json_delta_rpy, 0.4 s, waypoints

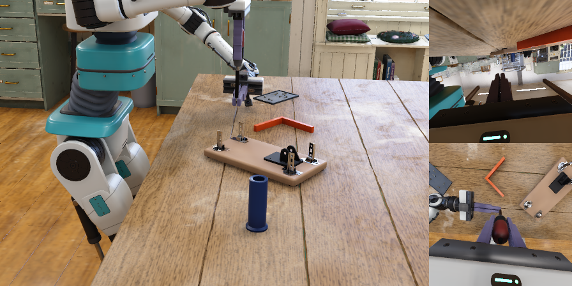R 393 59 239, 0 0 -100, -8 -100 0, 33. L 391 70 89, -8 -99 -8, 100 -8 0, 3. Base. Camera 485 -1640 619, -9 93 -36, 100 10 1

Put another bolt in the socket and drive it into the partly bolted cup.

{"right": {"position": {"x": -1.0, "y": 0.2, "z": -1.0}, "rotation": {"roll": -0.4, "pitch": -0.2, "yaw": 0.3}, "grip": 0.00}, "left": {"position": {"x": -0.4, "y": 0.3, "z": -1.4}, "rotation": {"roll": 0.9, "pitch": -0.1, "yaw": 0.1}, "grip": 0.12}, "base": {"forward": -0.5, "left": 0.0, "turn_left": 0.0}}
